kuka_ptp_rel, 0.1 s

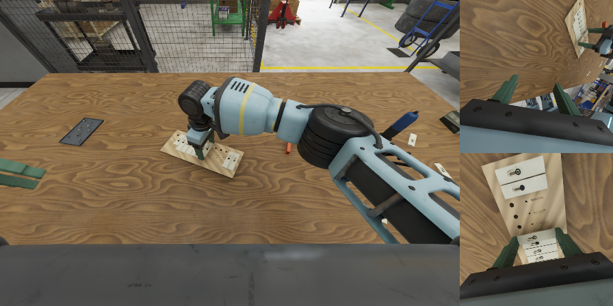R joints 110 -6 -88 62 80 -87 1, 539 85 795, 0 1 -100, -92 39 0, 72. L joints 101 102 -74 107 -50 80 5, 360 456 917, 5 -61 -79, 6 -79 62, 70. Torso joints 353. Base. Head 0 55. Camera 204 0 1243, 57 0 -82, 0 -100 0

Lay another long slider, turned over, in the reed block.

R: PTP_REL {A1 -0.01, A2 -0.08, A3 -0.01, A4 -0.14, A5 0.00, A6 0.00, A7 -0.06}
R: GRIP(67.7)
L: PTP_REL {A1 -1.04, A2 0.38, A3 0.34, A4 -2.24, A5 -2.55, A6 1.03, A7 -1.76}
L: GRIP(74.2)
